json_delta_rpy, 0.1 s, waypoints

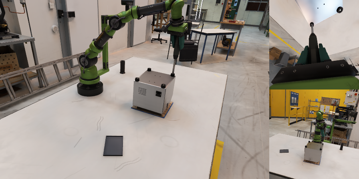R 509 145 354, 9 35 -93, -97 26 0, 33. Camera 752 -830 563, -40 80 -45, 88 47 5

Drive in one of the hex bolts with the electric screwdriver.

{"arm": {"position": {"x": 0.8, "y": 0.5, "z": -1.6}, "rotation": {"roll": 0.1, "pitch": 0.2, "yaw": -0.1}, "grip": 0.01}}
